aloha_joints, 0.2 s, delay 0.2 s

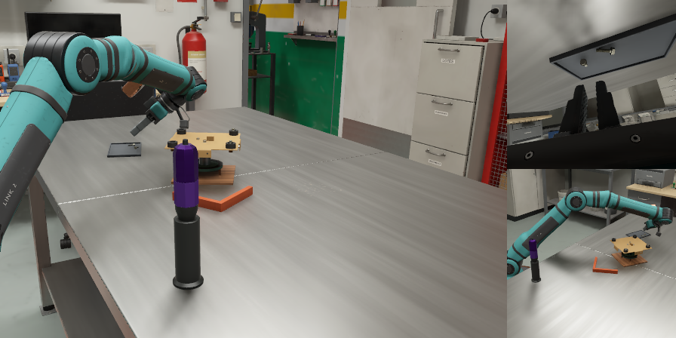R joints -40 40 65 45 96 -116, 653 692 53, -66 36 -65, -48 -88 0, 13. Base. Camera 198 -794 398, 49 82 -29, 86 -51 2
[-0.690, 0.697, 1.138, 0.780, 1.672, -2.025, 0.12, 0.000, 0.000, 0.000]

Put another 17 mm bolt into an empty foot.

[-0.685, 0.737, 1.138, 0.844, 1.721, -2.077, 0.12, 0.000, 0.000, 0.000]
